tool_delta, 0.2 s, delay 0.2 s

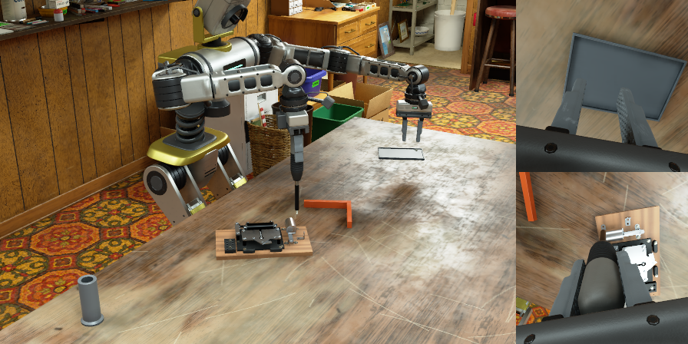R 86 632 1637, 6 100 1, 13 0 -99, 32. L 492 792 2184, -4 100 -8, -99 -3 11, 34. Base. Camera 853, -1 38 92, 100 2 0

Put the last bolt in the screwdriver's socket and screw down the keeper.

R500500499500500500468 L471479521504491497500 B500500500
